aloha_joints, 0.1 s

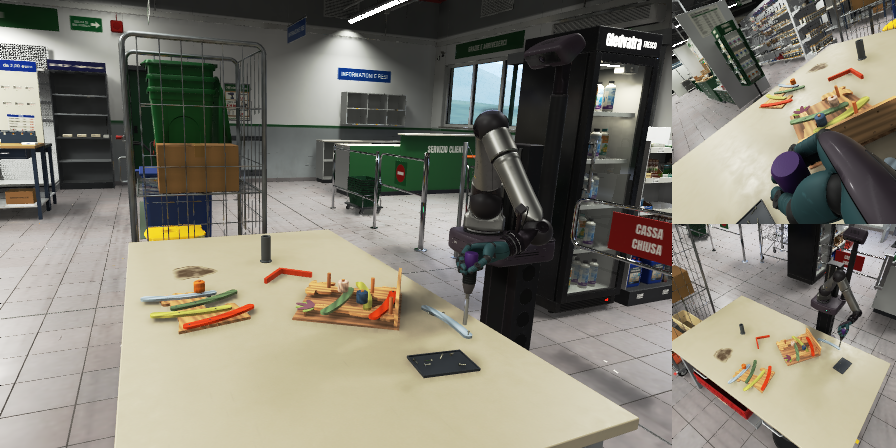R joints -46 40 28 110 85 -80 35, 426 371 201, 76 43 -48, 48 -88 -2, 2, tips 16 41 122, 23 58 124, 6 58 124, -10 44 56, -22 42 51. Torso joints 643. Base. Camera 1220 1292 573, -40 -89 -22, -92 40 3
[-0.803, 0.694, 0.495, 1.914, 1.492, -1.398, 0.619, 0.02, 0.016, 0.041, 0.122, 0.023, 0.058, 0.124, 0.006, 0.058, 0.124, -0.010, 0.044, 0.056, -0.022, 0.042, 0.051, 0.643, 0.000, 0.000, 0.000]

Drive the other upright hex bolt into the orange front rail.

[-0.804, 0.698, 0.494, 1.917, 1.490, -1.398, 0.625, 0.00, 0.017, 0.048, 0.120, 0.022, 0.054, 0.124, 0.006, 0.055, 0.122, -0.010, 0.043, 0.055, -0.021, 0.042, 0.051, 0.643, 0.000, 0.000, 0.000]
